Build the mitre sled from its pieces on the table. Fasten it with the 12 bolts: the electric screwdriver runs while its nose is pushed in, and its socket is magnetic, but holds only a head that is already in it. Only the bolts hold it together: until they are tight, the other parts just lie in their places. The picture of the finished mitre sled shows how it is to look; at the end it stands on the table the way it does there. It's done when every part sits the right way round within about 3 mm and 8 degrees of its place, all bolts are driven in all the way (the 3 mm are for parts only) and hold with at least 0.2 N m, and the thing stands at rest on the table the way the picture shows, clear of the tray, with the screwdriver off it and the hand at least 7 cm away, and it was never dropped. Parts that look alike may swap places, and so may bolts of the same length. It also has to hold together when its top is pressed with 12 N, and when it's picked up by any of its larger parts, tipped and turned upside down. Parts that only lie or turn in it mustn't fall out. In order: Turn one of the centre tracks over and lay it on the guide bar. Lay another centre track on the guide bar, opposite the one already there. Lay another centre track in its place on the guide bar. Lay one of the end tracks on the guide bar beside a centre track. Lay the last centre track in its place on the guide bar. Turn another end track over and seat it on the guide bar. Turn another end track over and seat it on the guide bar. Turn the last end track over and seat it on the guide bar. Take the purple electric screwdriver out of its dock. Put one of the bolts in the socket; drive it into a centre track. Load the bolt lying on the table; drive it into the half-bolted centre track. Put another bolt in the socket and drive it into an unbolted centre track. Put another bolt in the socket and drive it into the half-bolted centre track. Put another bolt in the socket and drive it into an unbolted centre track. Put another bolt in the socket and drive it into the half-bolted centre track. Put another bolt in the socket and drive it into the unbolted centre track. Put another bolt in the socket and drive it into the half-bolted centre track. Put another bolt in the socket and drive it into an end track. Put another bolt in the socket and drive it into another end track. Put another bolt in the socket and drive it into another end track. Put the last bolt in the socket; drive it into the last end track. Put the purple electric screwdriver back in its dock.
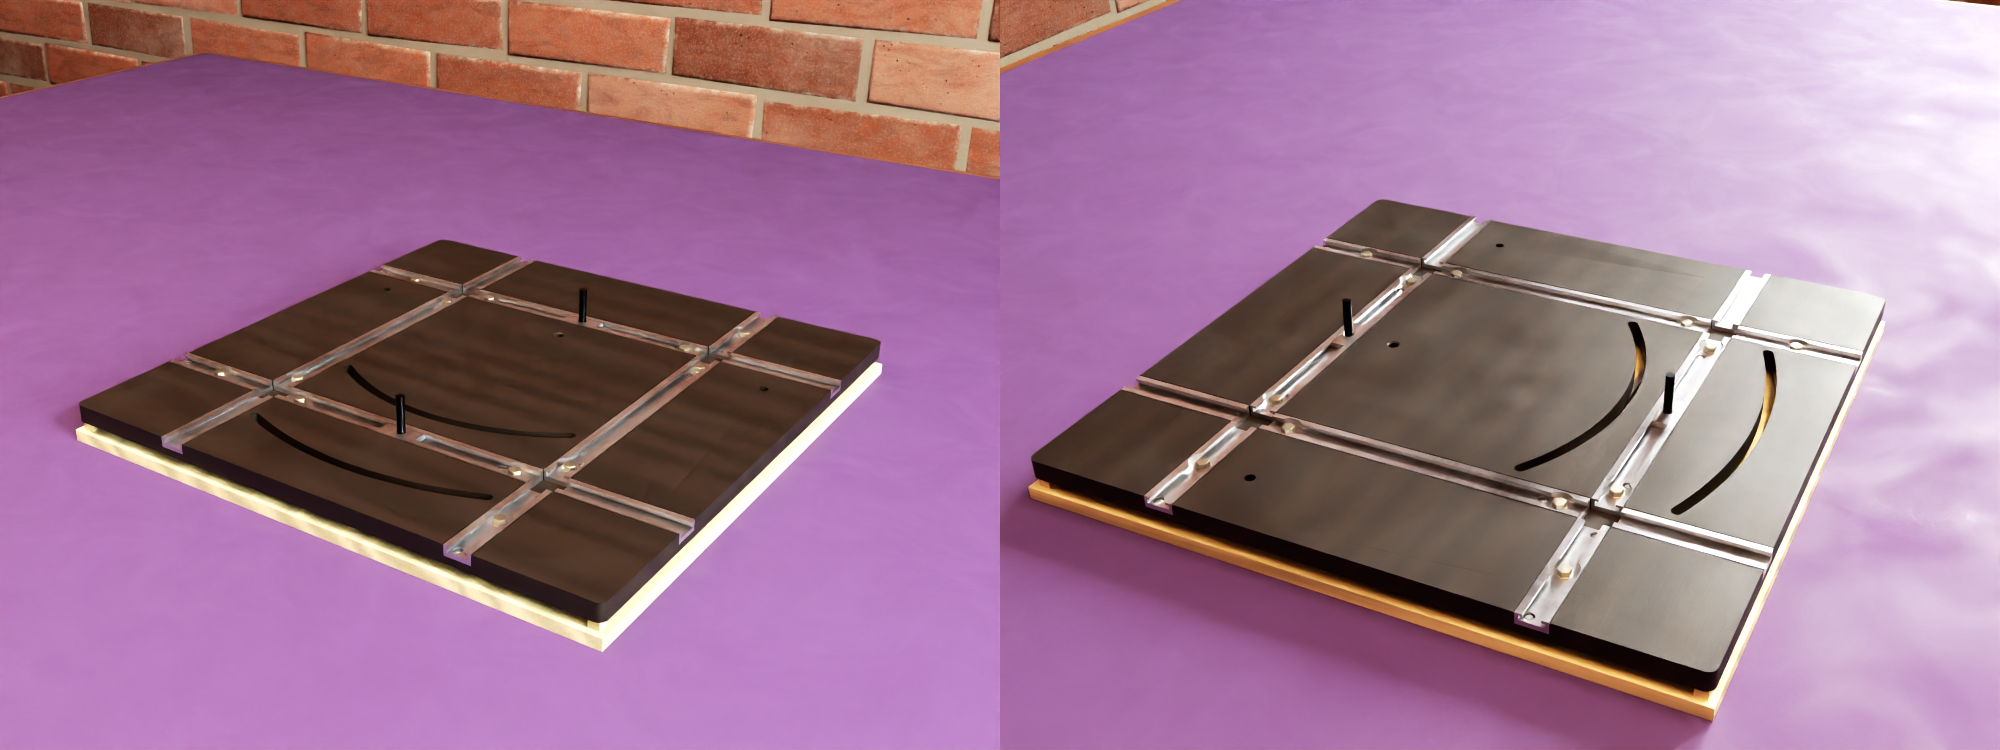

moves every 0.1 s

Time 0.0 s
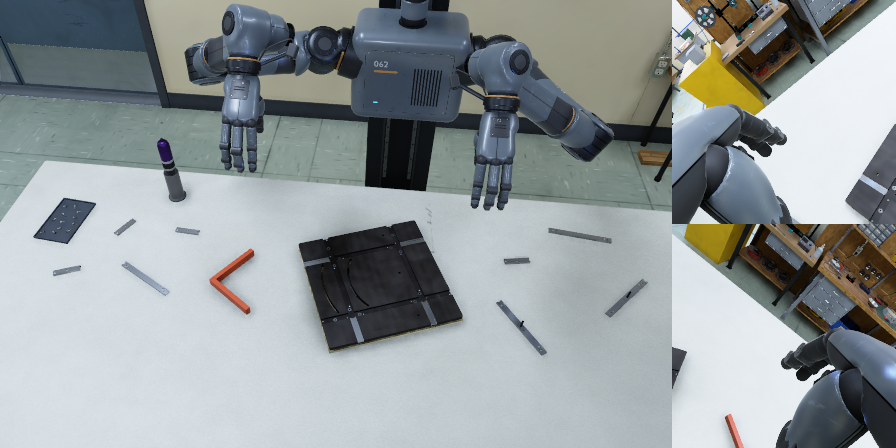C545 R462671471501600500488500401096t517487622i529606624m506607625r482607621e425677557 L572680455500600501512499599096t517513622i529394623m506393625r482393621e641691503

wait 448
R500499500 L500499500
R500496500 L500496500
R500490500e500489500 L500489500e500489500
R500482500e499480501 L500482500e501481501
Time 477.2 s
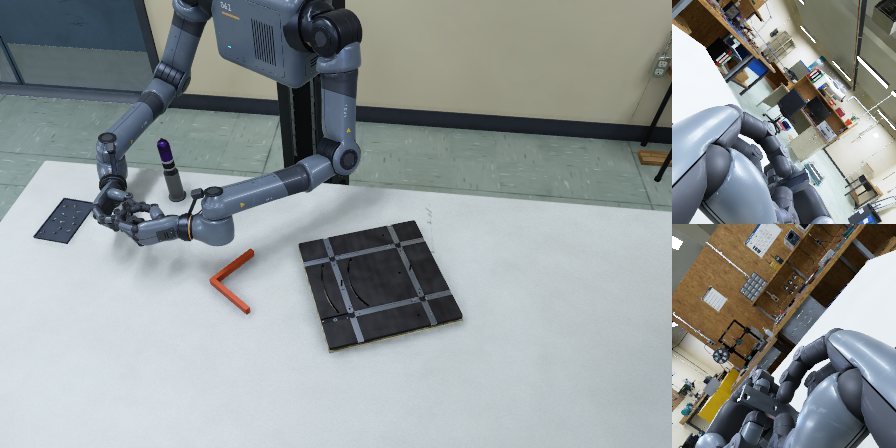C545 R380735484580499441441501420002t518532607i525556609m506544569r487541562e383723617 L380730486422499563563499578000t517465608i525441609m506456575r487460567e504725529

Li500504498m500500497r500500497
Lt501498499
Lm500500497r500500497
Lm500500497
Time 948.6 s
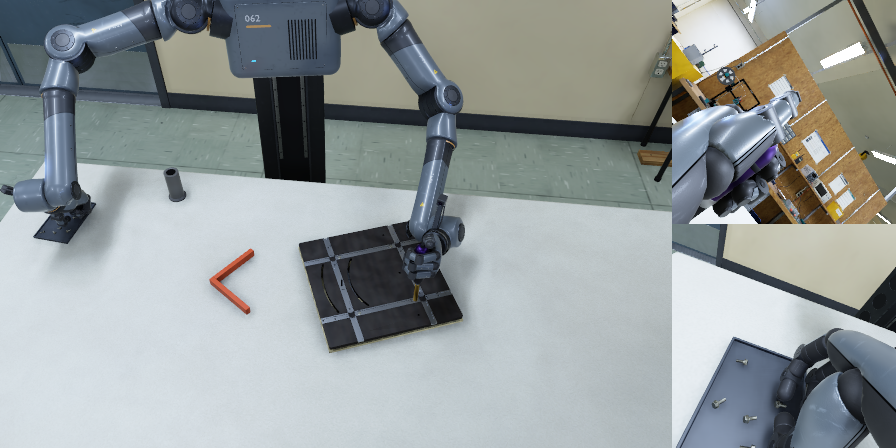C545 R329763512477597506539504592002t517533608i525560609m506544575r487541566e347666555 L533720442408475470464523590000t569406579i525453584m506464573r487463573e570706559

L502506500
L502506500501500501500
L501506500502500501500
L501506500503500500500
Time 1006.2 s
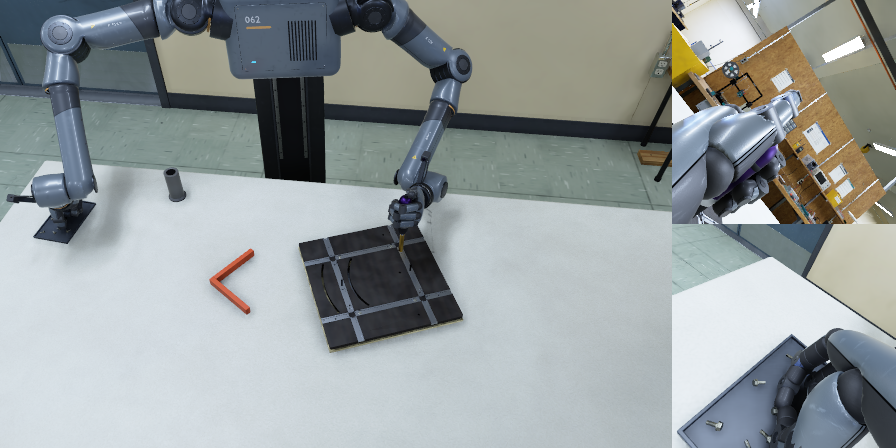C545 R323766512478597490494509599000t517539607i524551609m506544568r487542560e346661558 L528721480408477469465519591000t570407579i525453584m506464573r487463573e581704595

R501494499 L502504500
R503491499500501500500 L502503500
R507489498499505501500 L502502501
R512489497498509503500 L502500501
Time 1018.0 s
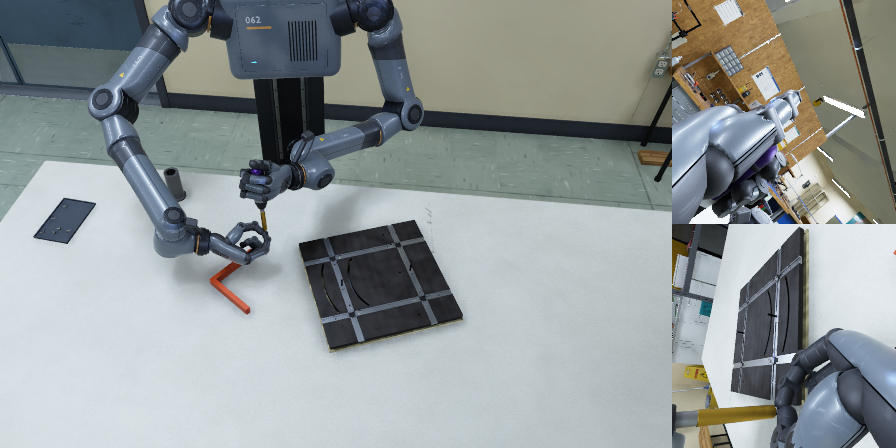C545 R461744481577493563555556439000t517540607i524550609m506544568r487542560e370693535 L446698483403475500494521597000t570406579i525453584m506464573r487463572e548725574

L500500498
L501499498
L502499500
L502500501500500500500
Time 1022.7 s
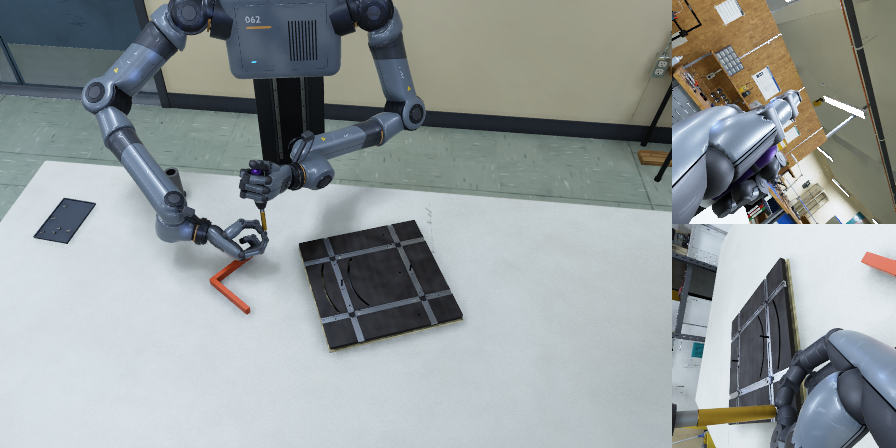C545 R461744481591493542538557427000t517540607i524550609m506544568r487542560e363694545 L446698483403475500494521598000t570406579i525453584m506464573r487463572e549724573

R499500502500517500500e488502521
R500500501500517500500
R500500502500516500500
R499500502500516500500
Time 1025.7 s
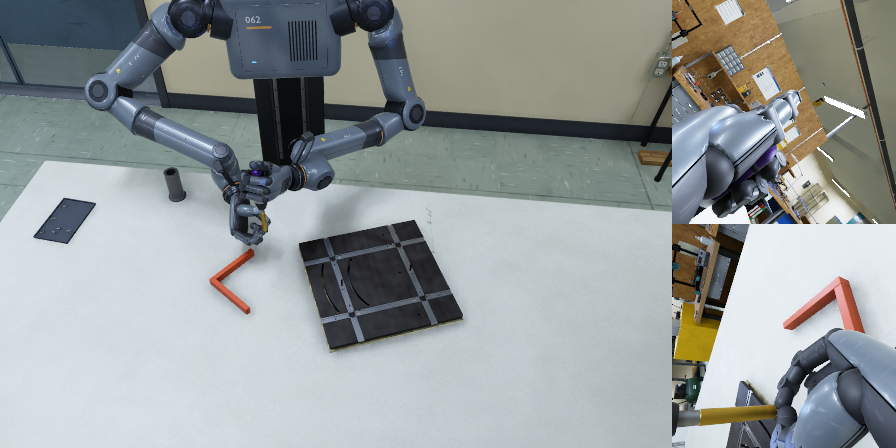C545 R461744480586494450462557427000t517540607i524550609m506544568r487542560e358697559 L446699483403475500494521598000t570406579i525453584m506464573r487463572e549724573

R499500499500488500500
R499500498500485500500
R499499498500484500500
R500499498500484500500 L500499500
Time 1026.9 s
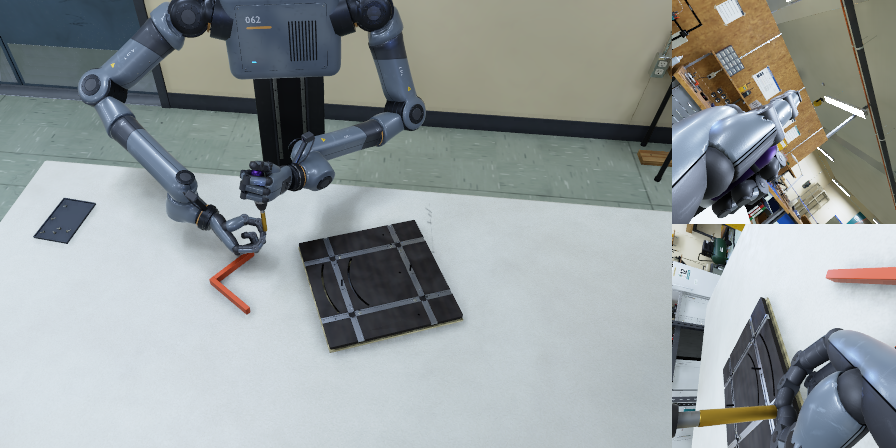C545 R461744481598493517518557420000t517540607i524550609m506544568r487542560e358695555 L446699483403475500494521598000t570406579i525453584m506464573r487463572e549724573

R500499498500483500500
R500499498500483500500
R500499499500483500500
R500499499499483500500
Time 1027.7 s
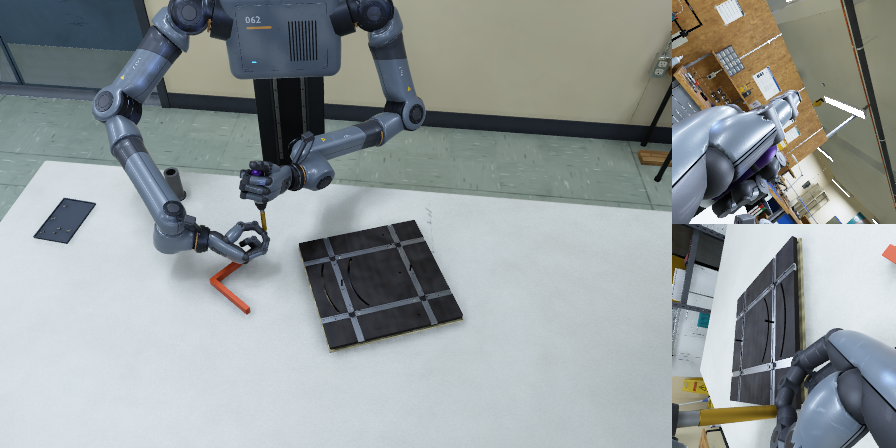C545 R461744481580493559552557436000t517540607i524550609m506544568r487542560e370698541 L446698483403475499494521598000t570406579i525453584m506464573r487463572e549724573

hold
hold
L500499501
hold
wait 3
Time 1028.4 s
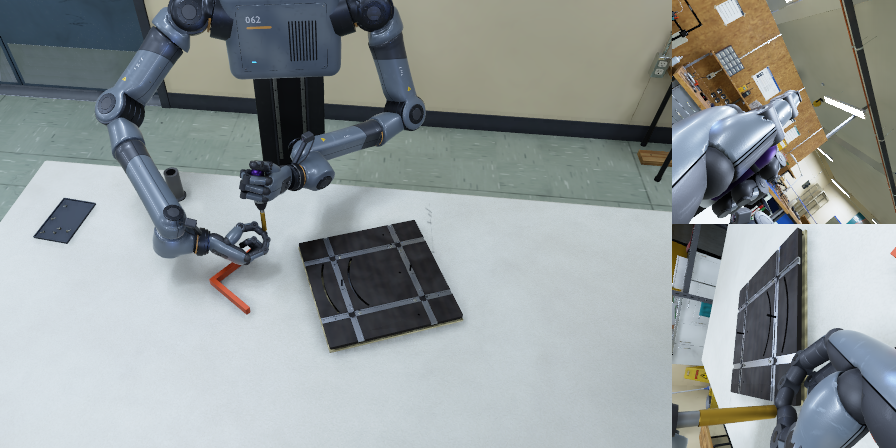C545 R461744481578493563555557439000t517540607i524550609m506544568r487542560e371698539 L446698483403474500494521598000t570406579i525453584m506464573r487463572e549724573

hold
hold
L501500500
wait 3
L500498501
L500496501
L500493500
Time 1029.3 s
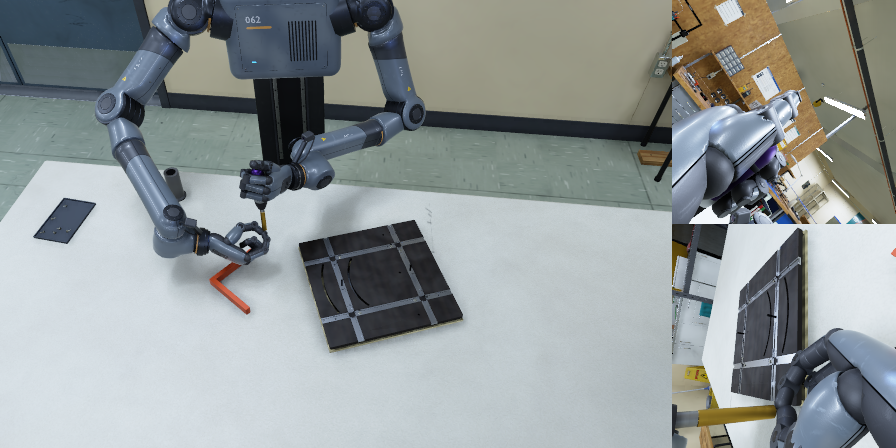C545 R461744481578493563555557439000t518540608i524550609m506544568r487542560e371698539 L447698483403474500494521598000t569406579i525453584m506464573r487463572e549724573

L500491500
R500500500 L500491500
Rt500504498m500500499 L500494501
Ri500496498m500501498r500500499 L500496501
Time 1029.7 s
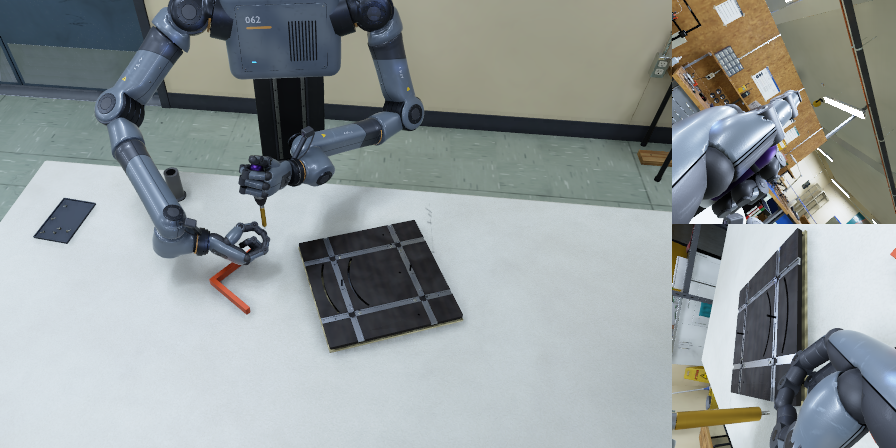C545 R461744481578493563555557439000t518541607i524549608m506544568r487542560e371698539 L446695483403475500494521598000t569406579i525453584m506464573r487463572e549724574

R500500501t500505497i499495497r500500498
Rm500500498r500501498
Rt501505498i500496497m500500498r500501498
hold
hold
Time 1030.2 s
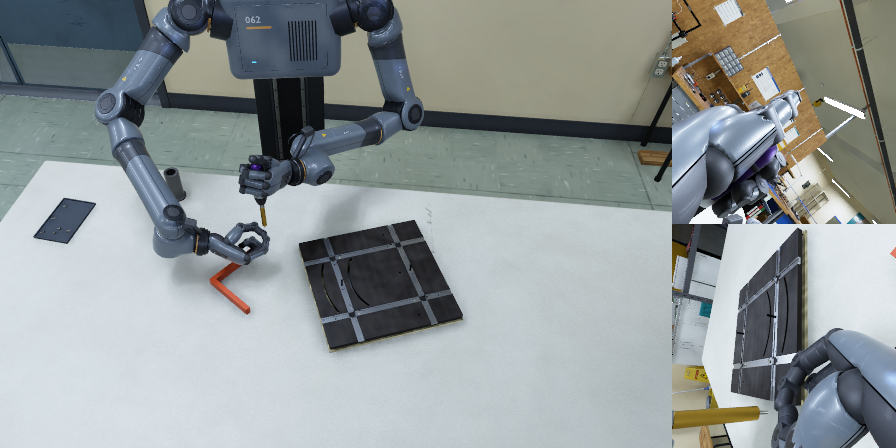C545 R461744481578493563555557439000t517541607i524549608m506544565r486543557e371698539 L447694483403475500494521598000t569406579i525453584m506464573r487463572e548724574

Rt501504498
hold
hold
hold
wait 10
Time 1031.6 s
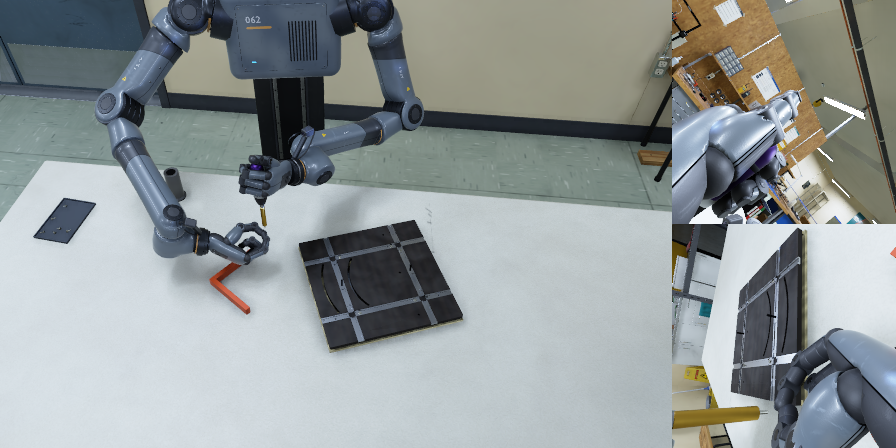C545 R461744481578493563555557439000t517541607i524549608m506544565r486543557e371698539 L447694483403475500494521598000t569406579i525453584m506464573r487463572e548724574

hold
hold
hold
hold
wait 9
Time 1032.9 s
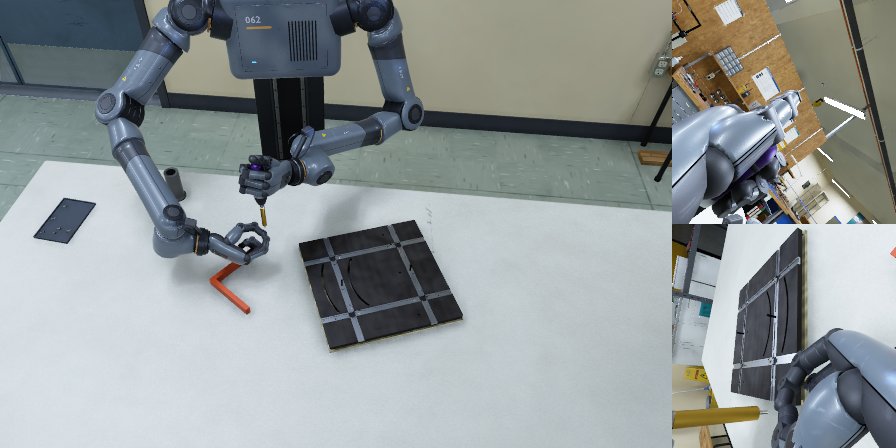C545 R461744481578493563555557439000t517541607i524549608m506544565r486543557e371698539 L447694483403475500494521598000t569406579i525453584m506464573r487463572e548724574

hold
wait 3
Rt501503498i500498498m500500501r500499501 L502499500
Rt500498499i500503499m500499504r500498504 L505499499
R499500499t500493501i501509501m500499508r500497507 L507500498500499499500
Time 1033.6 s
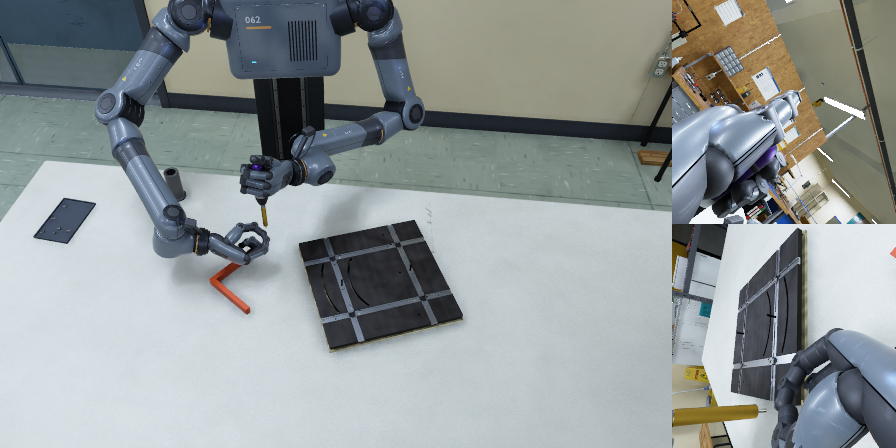C545 R461744481578493563555557439000t517541606i524550608m506544566r487542559e371698539 L447694482403475499494521598000t569406579i525453584m506464573r487463572e549724574

R498500498t500491501i501510501m500499508r500498507 L509500497
R493501496499498501500t500493501m500501506r500500506 L512499496500499500500
R487502494498496501500m500501503 L515499495500498500500
R481502495497492502500 L518500493
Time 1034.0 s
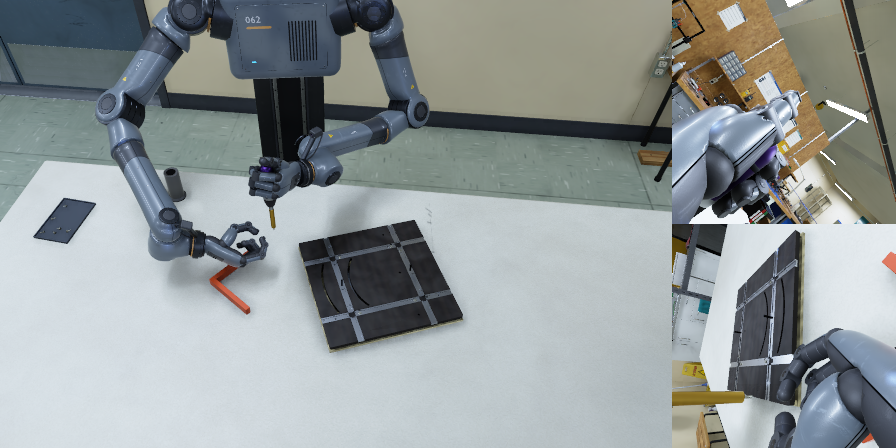C545 R458745480576494565556556439002t517533607i525559609m506544574r487540566e372698538 L453695480403475497492521597000t569406579i525453584m506464573r487463572e552723574

R474502498496487504500 L522500492500498500500
R468503501493482505500e507487482 L525499491499497500500
R463503505491477506500 L526499490500497499500
R460501506489474506500 L527500490500497499500
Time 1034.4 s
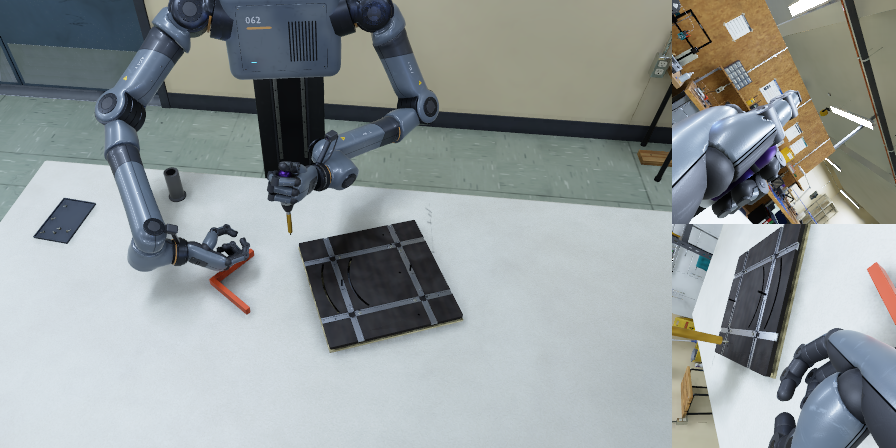C545 R443746481557506582566555450002t517533607i525560609m506544575r487540567e375693531 L463695476403475494488521597000t569406579i525453584m506464573r487463572e559720574

R460501507488473505500 L528500490
R460501508488473504500 L528501490500498500500
R461501509488472502500 L528502490500497500500
R460501509487472501500 L528503490500497500500
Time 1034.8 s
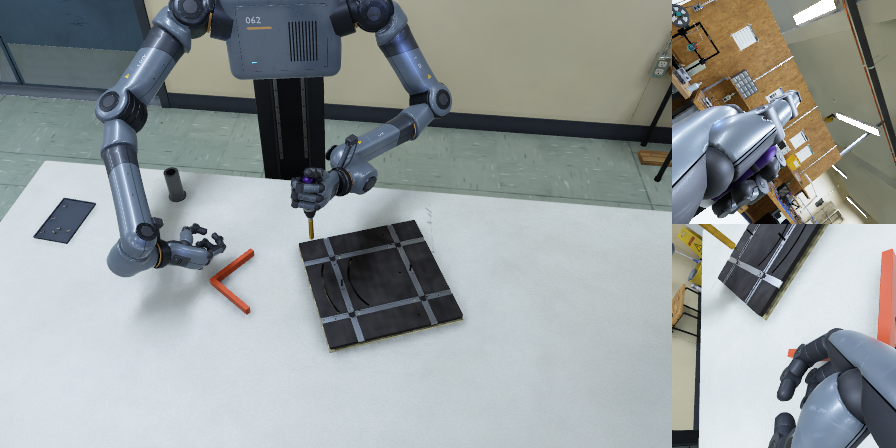C545 R425748485520525595580552469002t517533607i525560609m506544575r487540567e379689526 L476695471404475490484521597000t569406579i525453584m506464573r487463572e567715574

R460501511487472500500 L528503490500497500500
R460501512488472498500e490489501 L528504490500497499500
R460501512488472497500 L528504490500497499500
R460502512488473496500 L528504489500497500500
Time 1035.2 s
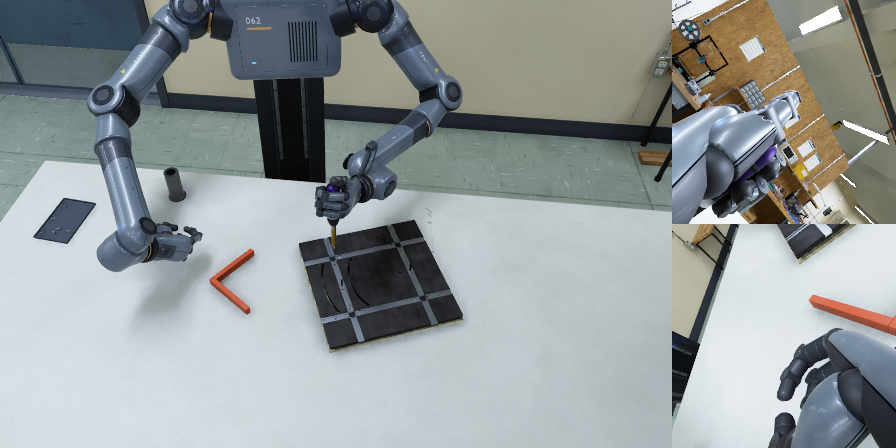C545 R406749490482543588588547495002t517533607i525560609m506544575r487540567e374685526 L488698466404475485480521596000t569406579i525453584m506464573r487463572e573710573

R459502512489473495500 L528504489500497500500
R458502513490473493500 L528504489500497499500
R460502513491473492500 L528504490500497500500
R460503513491473492500 L528505491500497500500
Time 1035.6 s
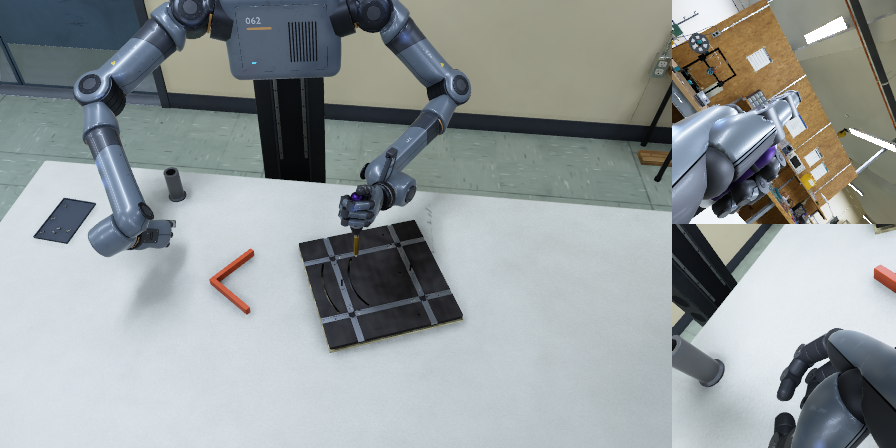C545 R386751494455559567589539524002t517533607i525560609m506544575r487540567e365682533 L501700461405475481476521595000t569406579i525453584m506464573r487463572e577706572

R458503513492473491500 L528506490500497499500
R458503513494474490500 L528505489500497499500
R457503513495474489500e481484520 L527505490500497500500
R456502513496474488500 L527506490500497500500
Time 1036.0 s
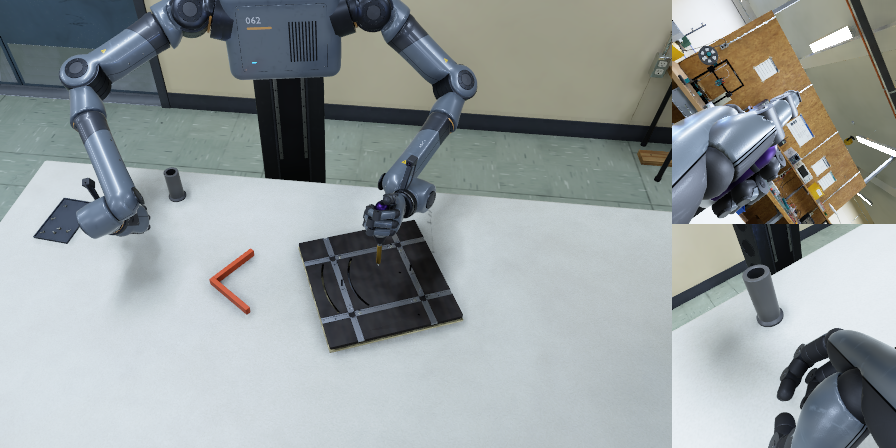C545 R367753499444573539578531555002t517533607i525560609m506544575r487540567e356676542 L514702456406475477472521594000t569406579i525453584m506464573r487463572e580701571

R457501513497474488500 L527506491500497500500
R457502513498473488500 L527505491500497499500
R456502513500473488500 L527505490500497499500
R455503512501473487500 L525506490500497500500
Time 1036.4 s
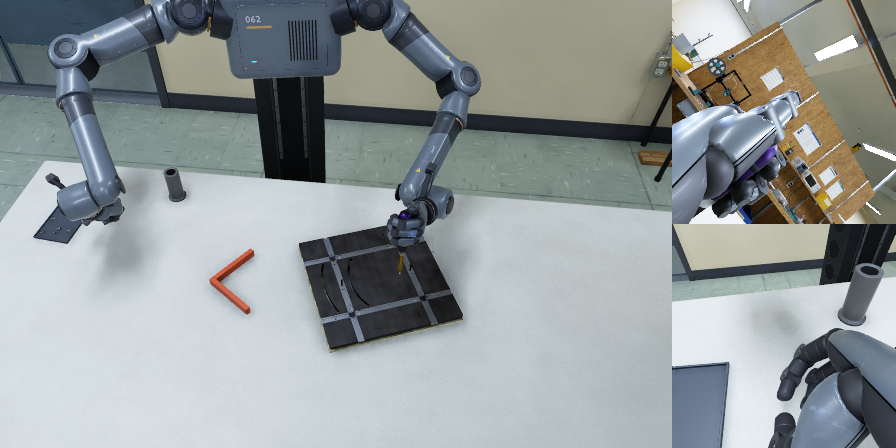C545 R348754504448584514555520581002t517533607i525560609m506544575r487540567e349669551 L526705452407475473468521592000t569406579i525453584m506464573r487463572e581699569

R454505511502474487500 L521508491500498500500
R455505511504474489500 L517510493500498500500
R456504511505474489500 L515511494
R460505510505476490500 L513510496500499499500
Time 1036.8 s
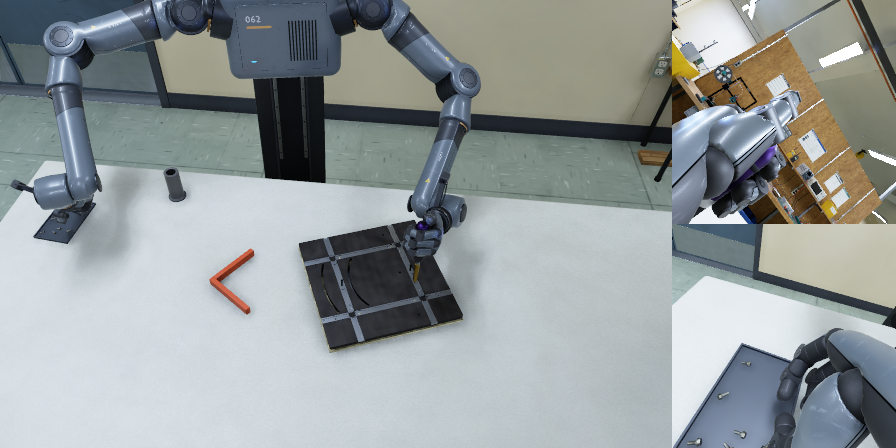C545 R328756509462593500521508597002t517533607i525560609m506544575r487540567e346665557 L534709448408474471465521591000t569406579i525453584m506464573r487463572e581698566

R466508508504480492500 L509510497500499499500
R475510506504485495500 L505510498
R484511503503490497500 L503508499500499500500
R492510501501494498500 L501507499
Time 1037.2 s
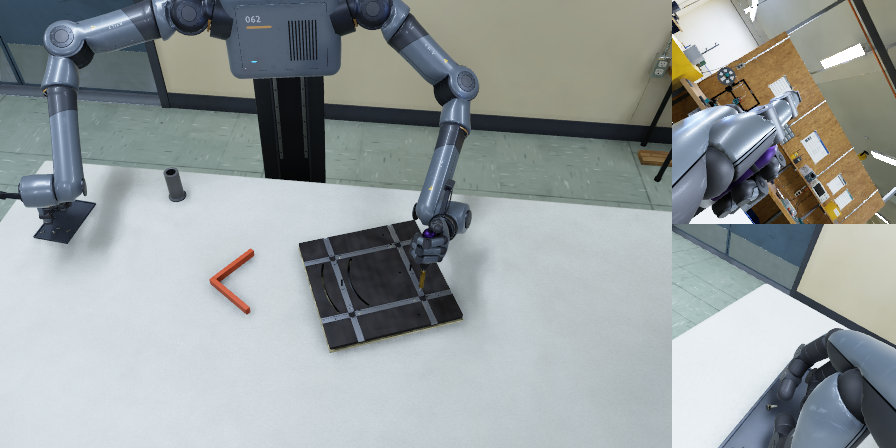C545 R317760511471596498498502600002t517533607i525560609m506544575r487540567e346666558 L537714447408474470464521591000t569406579i525453584m506464573r487463572e579699564

R498507501 L500506500
R500504501 L500503501
hold
L500500500501500499500
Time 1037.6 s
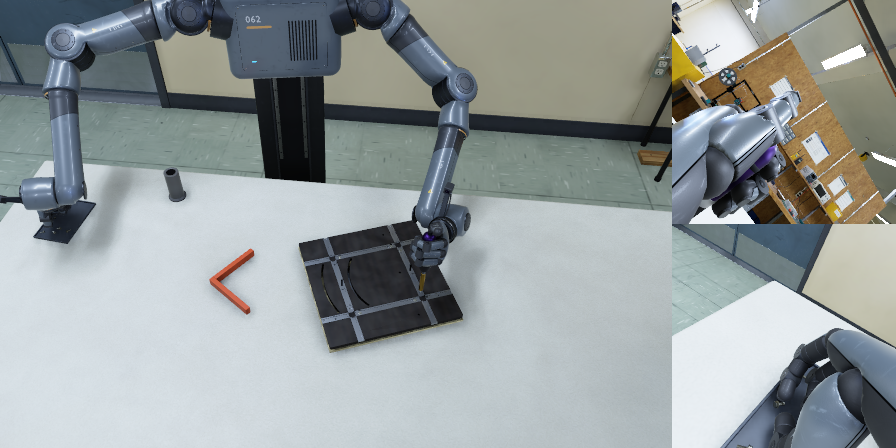C545 R316763511472596497496502600002t517533607i525560609m506544575r487540567e346667558 L537716447408474469464521591000t569406579i525453584m506464573r487463572e578700564

L500500500
hold
hold
hold
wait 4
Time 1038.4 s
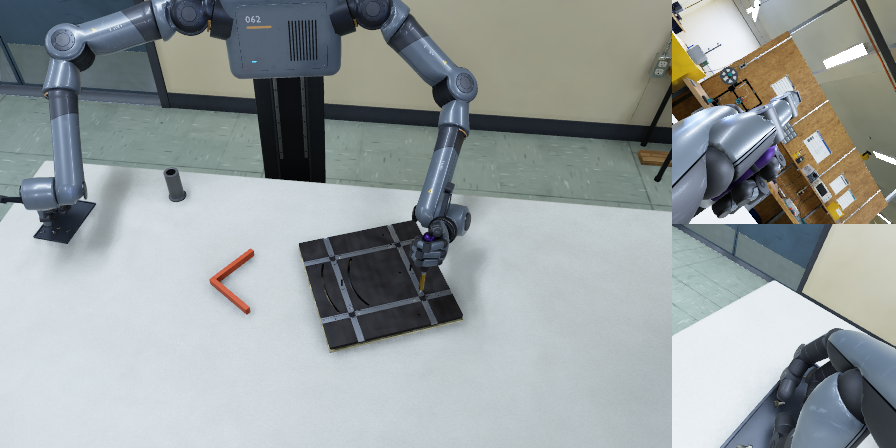C545 R316763511472596497496502600002t517533607i525560609m506544575r487540567e346667558 L537716447408475469464520591000t569406579i525453584m506464573r487463572e579700564

hold
L500500501
hold
hold
L499500501
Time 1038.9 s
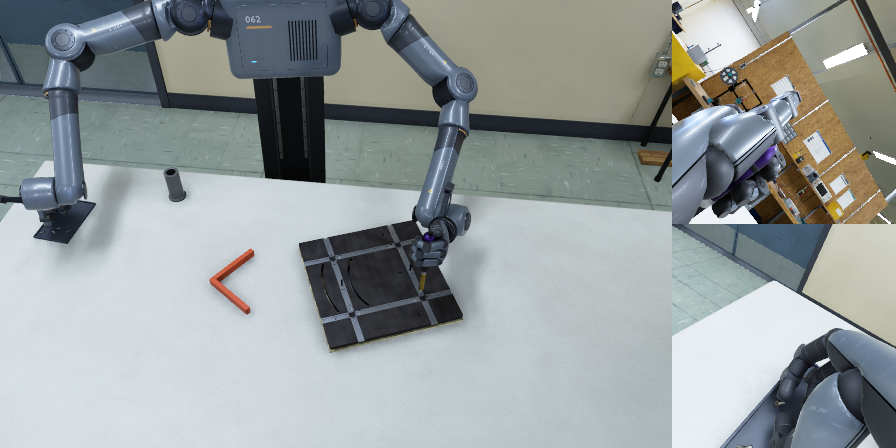C545 R316763511472596497496502600002t517533607i525560609m506544575r487540567e346667558 L538716447408475469464520591000t569406579i525453584m506464573r487463572e579700564

L499501501
L500503500
L500504500
L500504500
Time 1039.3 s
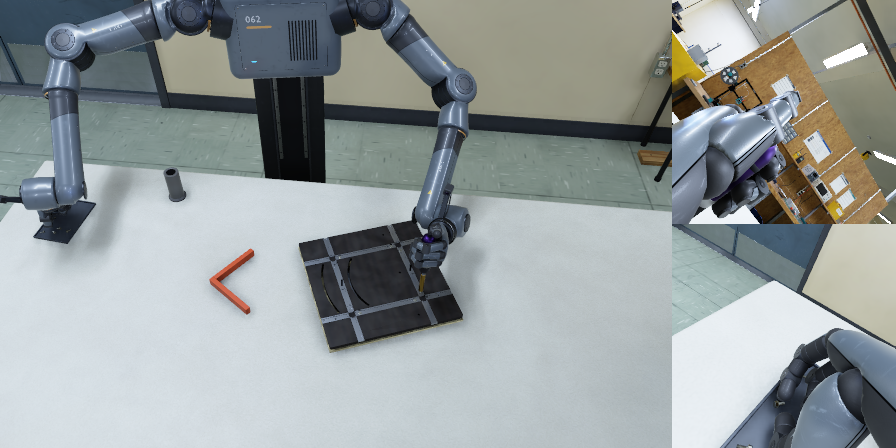C545 R316763511472596497496502600002t517533607i525560609m506544575r487540567e346667558 L537718447408475469464520591000t569406579i525453584m506464573r487463572e578700564

L500504501
L500503501
L500503501
L500499500
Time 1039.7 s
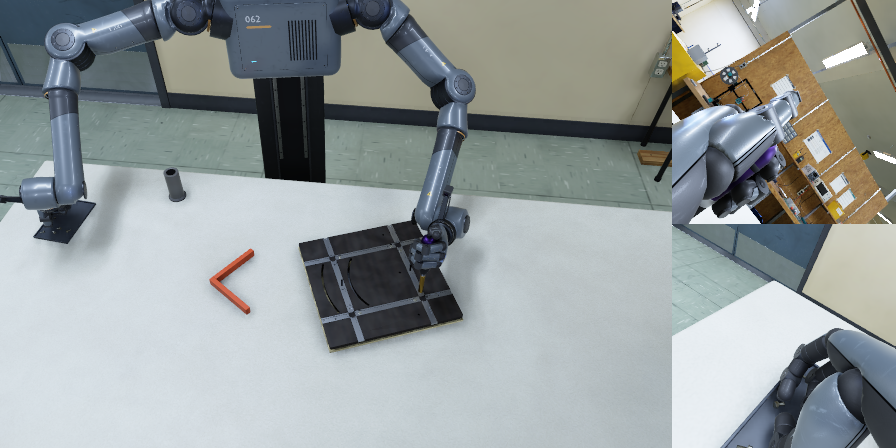C545 R316763511472596497496502600002t517533607i525560609m506544575r487540567e346667558 L537719448408475469464521591000t569406579i525453584m506464573r487463572e577701564

hold
hold
hold
hold
hold
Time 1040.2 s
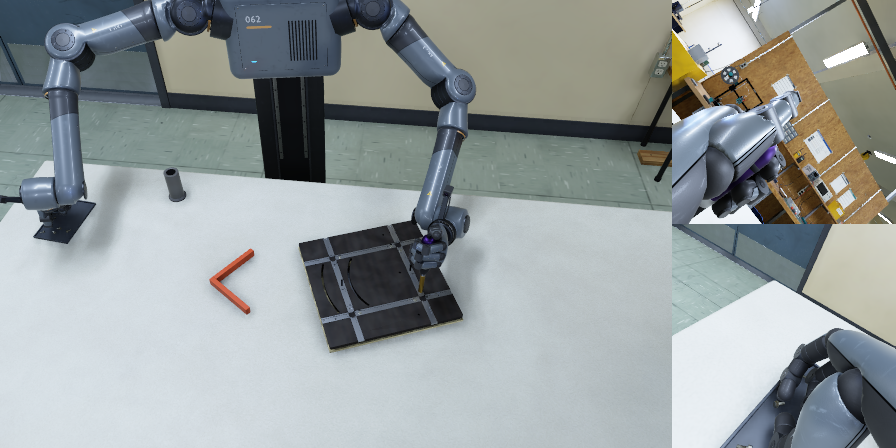C545 R316763511472596497496502600002t517533607i525560609m506544575r487540567e346667558 L537718447408475469464520591000t569406579i525453584m506464573r487463572e578701564

hold
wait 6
L500500499
L501500500
L502501501
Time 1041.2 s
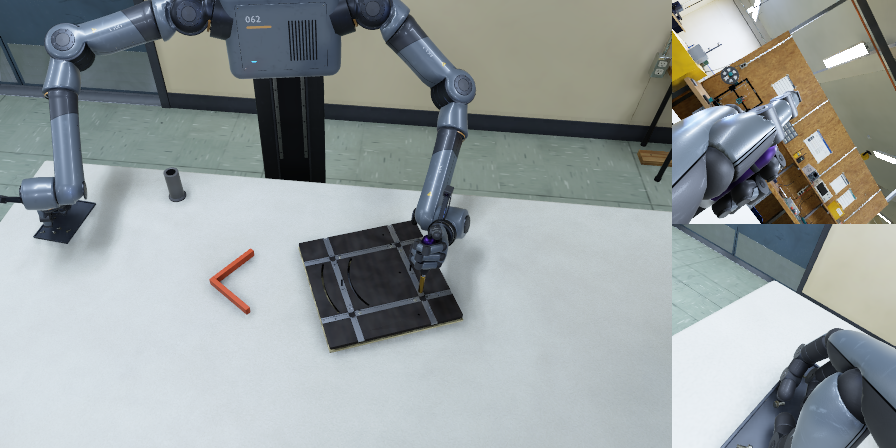C545 R316763511472596497496502600002t517533607i525560609m506544575r487540567e346667558 L538718447408475469464520591000t569406579i525453584m506464573r487463572e578701564

L501501502
L499500502
L499500501
L499500499
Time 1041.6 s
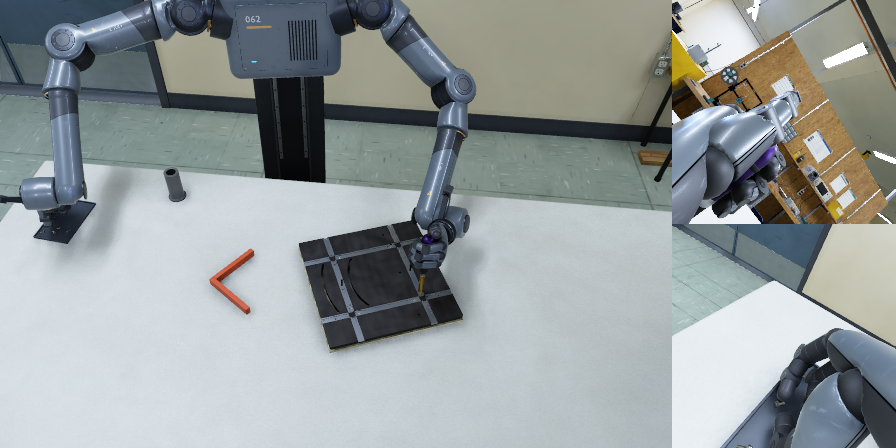C545 R316763511472596497496502600002t517533607i525560609m506544575r487540567e346667558 L537718448408475469464521591000t569406579i525453584m506464573r487463572e578701564

hold
L501500499
hold
L501499501
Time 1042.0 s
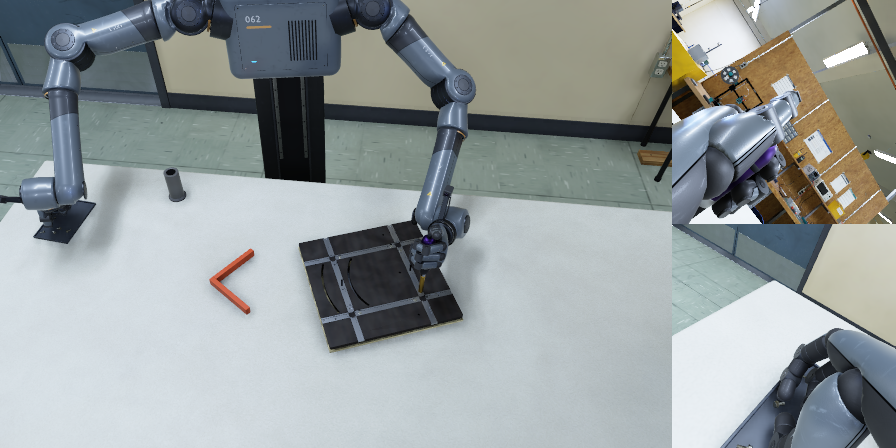C545 R316763511472596497496502600002t517533607i525560609m506544575r487540567e346667558 L537718447408475469464520591000t569406579i525453584m506464573r487463572e578701564

hold
L500500501
hold
L500500500
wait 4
